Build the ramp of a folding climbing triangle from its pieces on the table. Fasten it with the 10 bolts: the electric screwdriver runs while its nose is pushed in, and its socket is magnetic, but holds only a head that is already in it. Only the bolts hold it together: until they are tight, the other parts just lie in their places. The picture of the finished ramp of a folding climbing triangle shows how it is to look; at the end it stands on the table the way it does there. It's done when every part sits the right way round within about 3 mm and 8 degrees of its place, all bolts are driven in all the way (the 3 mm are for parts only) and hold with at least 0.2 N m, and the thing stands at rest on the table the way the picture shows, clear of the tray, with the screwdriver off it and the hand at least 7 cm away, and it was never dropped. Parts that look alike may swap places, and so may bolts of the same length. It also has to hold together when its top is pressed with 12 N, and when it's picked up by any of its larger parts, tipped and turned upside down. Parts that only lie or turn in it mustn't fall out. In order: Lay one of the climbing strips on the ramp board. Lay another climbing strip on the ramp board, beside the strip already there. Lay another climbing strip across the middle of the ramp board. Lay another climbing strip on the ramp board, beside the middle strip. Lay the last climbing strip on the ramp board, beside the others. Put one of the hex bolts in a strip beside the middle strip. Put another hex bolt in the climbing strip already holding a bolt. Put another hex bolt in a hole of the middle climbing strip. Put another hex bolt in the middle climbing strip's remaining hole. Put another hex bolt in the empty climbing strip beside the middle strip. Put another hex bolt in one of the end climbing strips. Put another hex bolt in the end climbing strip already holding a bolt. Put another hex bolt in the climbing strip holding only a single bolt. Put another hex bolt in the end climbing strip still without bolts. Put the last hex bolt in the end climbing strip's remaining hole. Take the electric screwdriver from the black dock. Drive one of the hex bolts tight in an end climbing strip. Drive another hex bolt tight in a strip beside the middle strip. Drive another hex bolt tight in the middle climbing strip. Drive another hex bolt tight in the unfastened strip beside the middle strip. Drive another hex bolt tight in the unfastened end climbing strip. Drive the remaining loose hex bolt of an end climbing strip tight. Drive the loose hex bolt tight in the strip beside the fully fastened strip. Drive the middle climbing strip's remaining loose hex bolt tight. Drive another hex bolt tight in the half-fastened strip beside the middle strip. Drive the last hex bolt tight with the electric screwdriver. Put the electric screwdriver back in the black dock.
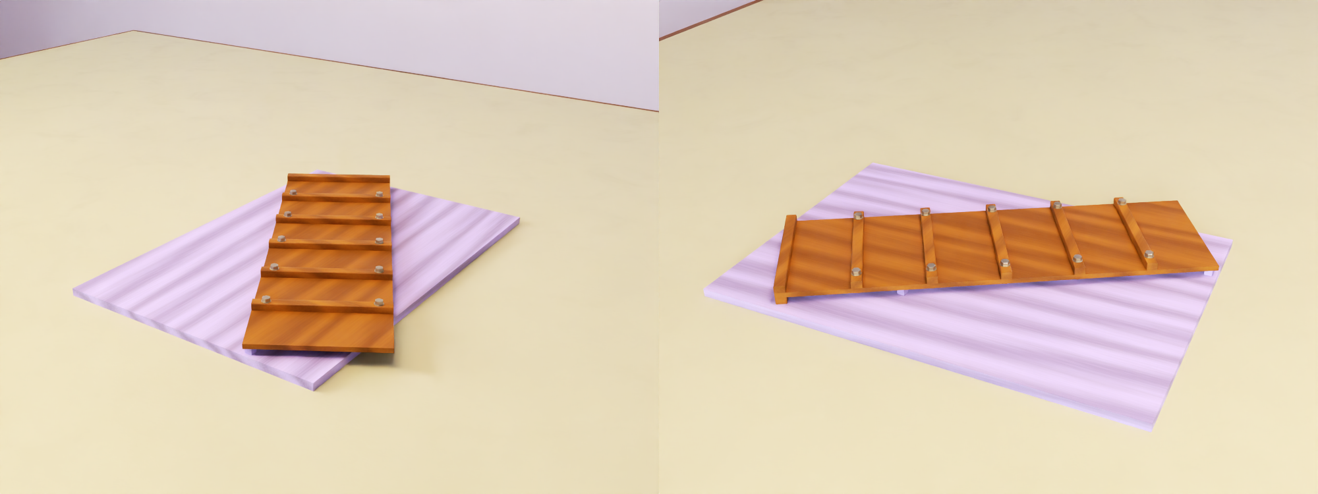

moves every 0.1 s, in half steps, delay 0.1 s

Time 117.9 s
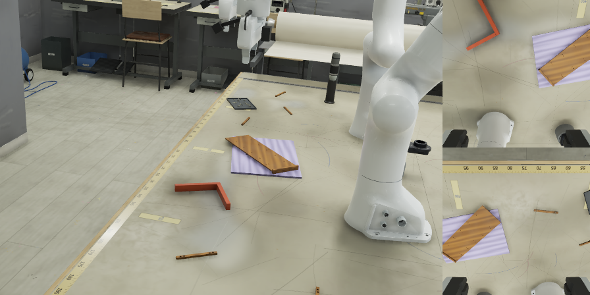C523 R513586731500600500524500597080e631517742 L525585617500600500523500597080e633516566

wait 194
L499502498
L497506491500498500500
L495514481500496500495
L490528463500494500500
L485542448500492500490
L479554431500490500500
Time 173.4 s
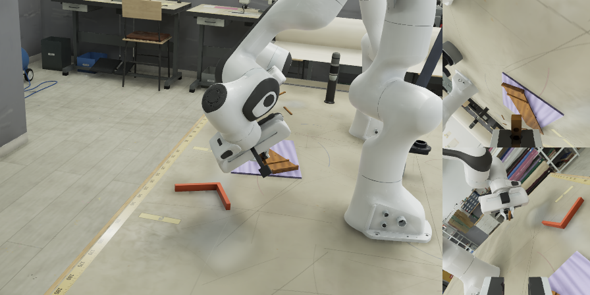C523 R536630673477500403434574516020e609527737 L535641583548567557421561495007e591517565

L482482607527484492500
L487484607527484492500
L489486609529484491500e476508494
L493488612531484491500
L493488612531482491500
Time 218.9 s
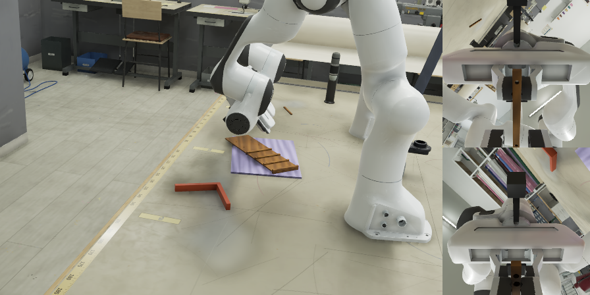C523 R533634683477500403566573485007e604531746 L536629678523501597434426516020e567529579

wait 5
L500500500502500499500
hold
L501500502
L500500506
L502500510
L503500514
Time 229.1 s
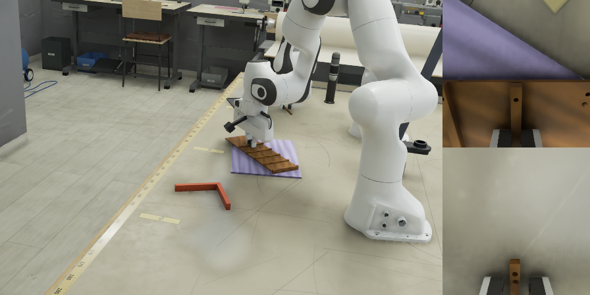C523 R581679806500600500598500520021e612530767 L537674683501600500451500587007e581539618

hold
R500500500500500500479 L499502498
hold
hold
hold
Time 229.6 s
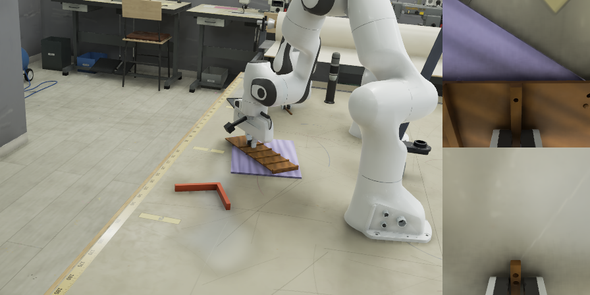C523 R581679806500600500598500520007e612530767 L537674683501600500451500587007e581539618

hold
hold
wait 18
L500500500500500500515
L500500500500500500510
hold
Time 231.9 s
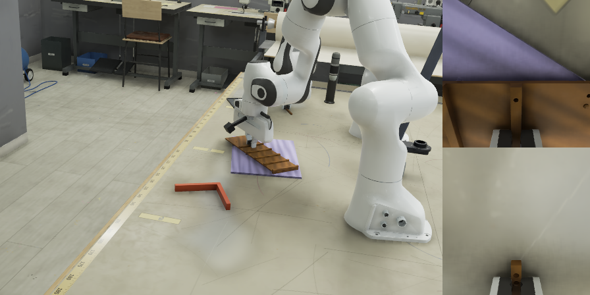C523 R581679806500600500598500520007e612530767 L537674683501600500451500587007e581539618

hold
hold
R500494500 L500494500
R500482500 L499482498
R497462499 L499462498
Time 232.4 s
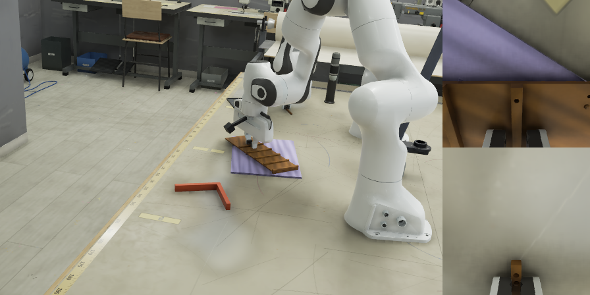C523 R581678806500600500598500520007e613529766 L537674683501600500451500587017e581538617

R497442497498500501500 L501442497501500497500
R490438485494498502500 L503434497506498487500
R481448471488498502500 L502438493513496472504
R468462448480496503500 L500446489526496460500
R454468428470494507500 L500448494539498456500
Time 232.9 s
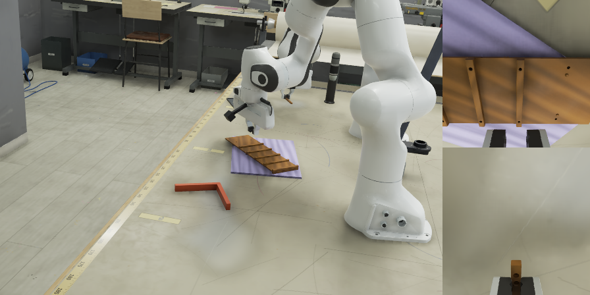C523 R578665801499600494598502521007e625520758 L538659682513599507450501586021e581530606

R444474412467492510500 L500450496552498455500
R440478407464490511500 L500450496561498458500
R441478405462490512500 L500452496566496465500
R445476405462490512500 L499452496569494472503
R451474403462492512500 L499454496571490480500
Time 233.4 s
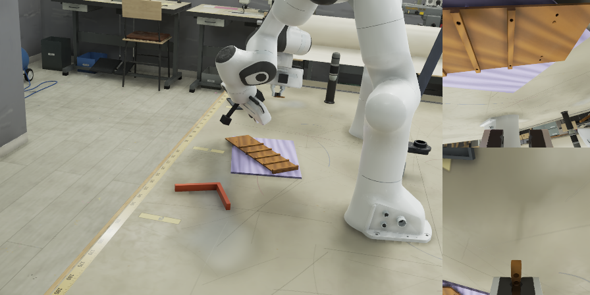C523 R564658778491593465595518526007e627519754 L538646680543573552445475580021e575527591

R452472405460492513500 L496454495572486486500
R453472402461492515500 L497456497570484493496
R454474400461492515500 L494458496570480499500
R455474397461492517500 L494462496563478504500
R457474396459494517500 L493466494554476508500
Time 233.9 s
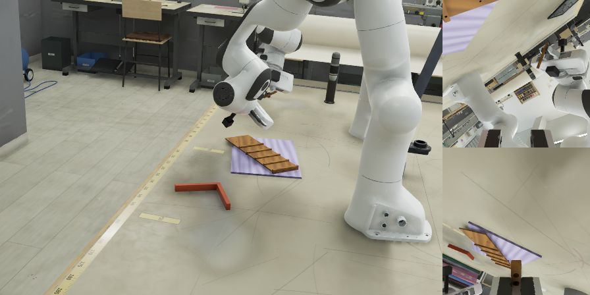C523 R552651752485575435589538523007e624520752 L537634679536525590434438543020e570527583

R461474397459494517500 L494472496541480506500
R467474401459494517500 L496484495527486505500
R467472401460496519500 L499492498516494503500
R467474399460496519500
R470474396460496519500
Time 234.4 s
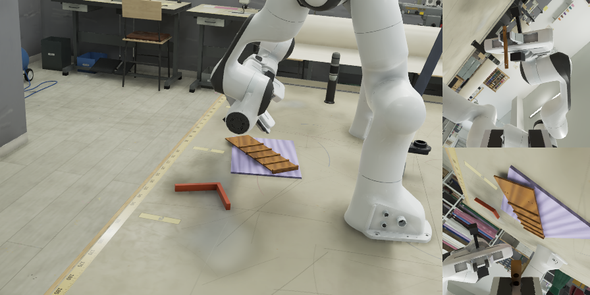C523 R542643725480545413580558511007e617523751 L536629678523500597434426516020e568528581

R473472395460498519500
R479472397462498518500
R481474404464500518500
R484478416469500514500
R487484426476500511500
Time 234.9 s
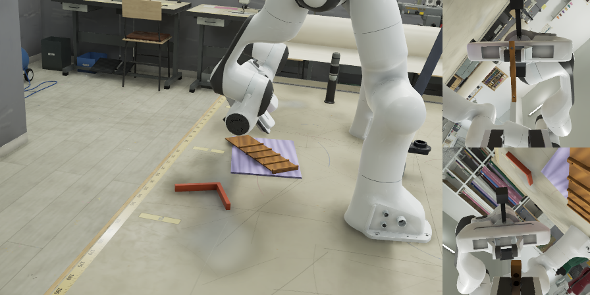C523 R536636699478510403569571491007e608528750 L536629678523500597434426516020e568529581

R490492438486500507500
R491500448493502503500
R492502462
R495502474
R498500488
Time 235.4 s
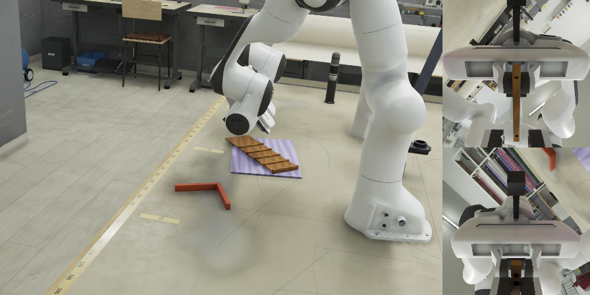C523 R534634685477500403566573484007e604531747 L536629678523500597434426516020e568529581

R500500496
hold
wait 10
L501500502
L503500507
L503500514
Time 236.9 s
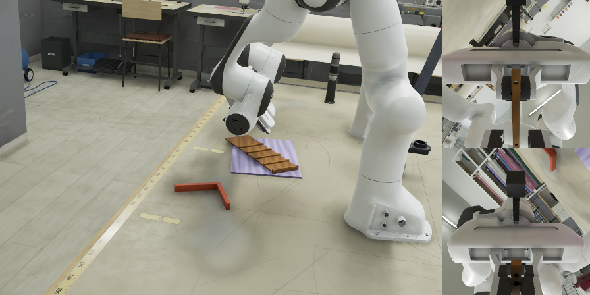C523 R533634684477500403566573484007e604531747 L536629678523500597434426516020e568529581

L504502518
L504502518
L504500516
L502498512
hold
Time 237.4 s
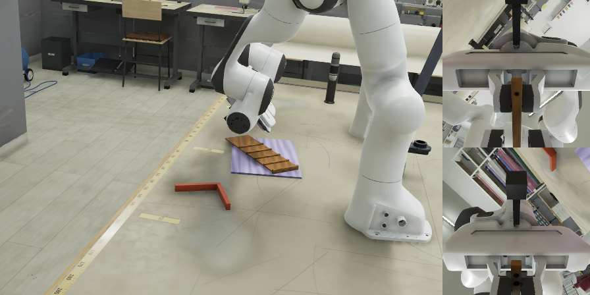C523 R533634684477500403566573484007e604531747 L537629682523500597434426516020e567530583

L501500504
hold
L501500502500500500480
hold
hold
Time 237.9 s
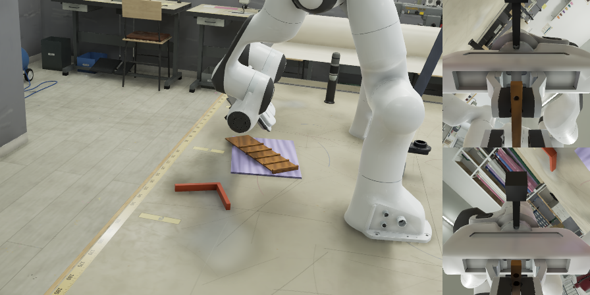C523 R533634684477500403566573484007e604531747 L538629683523500597434426516011e567530583

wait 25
R500500500500500500515
hold
hold
hold
hold
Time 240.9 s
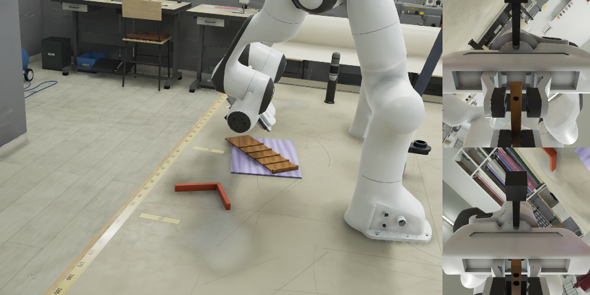C523 R533634684477500403566573484022e604531747 L538629683523500597434426516006e567530583

R503500507 L497498493
R504500518 L494500485
R508500540 L494504483495502498500
R514502559 L498512490488506496500
R510510571504500494500 L498520501474512495500
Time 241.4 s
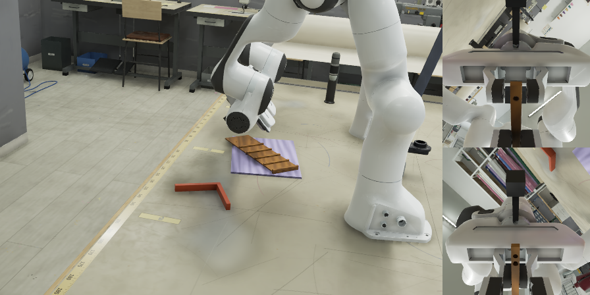C523 R535634690477500403566573484022e606530749 L537630680524502597433428518006e568529582

R503520571510500488500 L498530511463516492500
R489530573518500478500 L496536517451518495500
R479538576523502470503 L496542518441518496500
R474546580530504465500 L496544518436516500500
R472552585535508463500 L496544518436514505500
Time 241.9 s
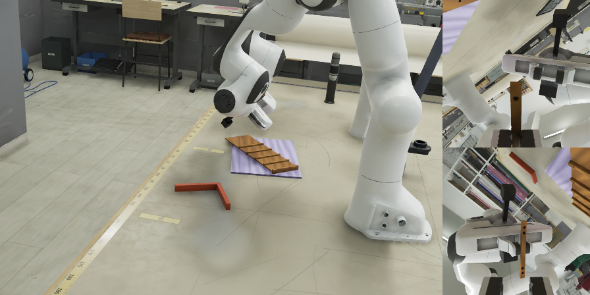C523 R533642709477518404579561493025e606530753 L536639684540538583435447555006e569529588

R472552590539510462495 L494544519436510511500
R473550589541512461494e494504489 L492544518436508517500
R476548590543516460500 L492544520436506524500
R480546591544518462500 L492544520438504528500
R484542594546520464500 L493546522442504534500
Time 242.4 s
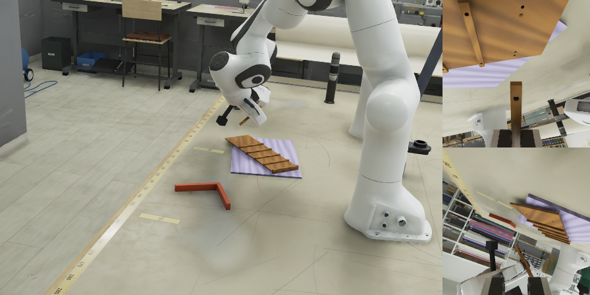C523 R527655733481557420595530500019e604531752 L534651689539581544445482582006e573533601

R486540593547520465500 L491546521446504539500
R489536592549522467500 L492546520453504541500
R493532595549524467497 L493544515464504541500
R497524595551526470507 L493544511474504533500
R500522596553526472500 L496544506483504523500
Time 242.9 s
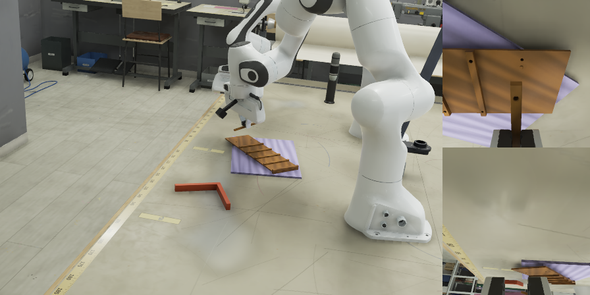C523 R524664759493588454599501486016e601534748 L532663694509599505450500587006e580539617

R503516595554526473500 L498542501492502514500
R505512594554526473500 L502538499
R510506596556528477500e475526445 L502528499
R516504594558528478500 L500518500
R518498589555526482503
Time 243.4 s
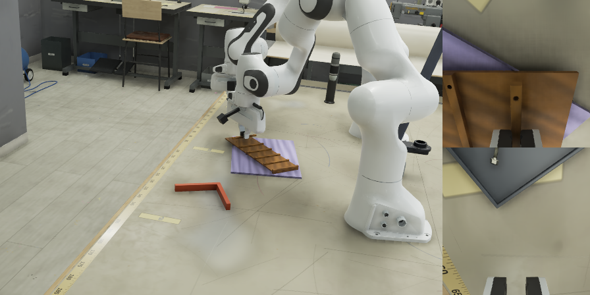C523 R526668785510600499590491458016e595539737 L531672694501600499451501587006e580544622

R519494580551524483500
R516500565541518489495
R512512544531512493500
R507526525518506496500
R503536507507502497500
